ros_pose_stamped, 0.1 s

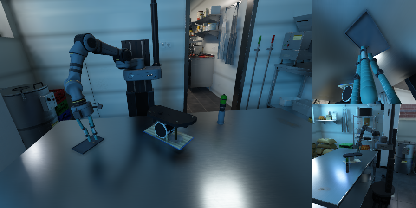R 570 -229 44, 9 17 -98, -48 -86 -19, 27. Base. Camera 1293 115 512, -93 2 -37, 4 100 -5
pose: {position: {x: 0.5697, y: -0.2290, z: 0.0442}, orientation: {x: -0.963, y: 0.252, z: -0.023, w: 0.095}}
gripper: {position: 0.0265}
base: {forward: 0.0000, left: 0.0000, turn_left: 0.000}

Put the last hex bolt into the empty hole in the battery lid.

pose: {position: {x: 0.5697, y: -0.2285, z: 0.0403}, orientation: {x: -0.963, y: 0.252, z: -0.023, w: 0.094}}
gripper: {position: 0.0168}
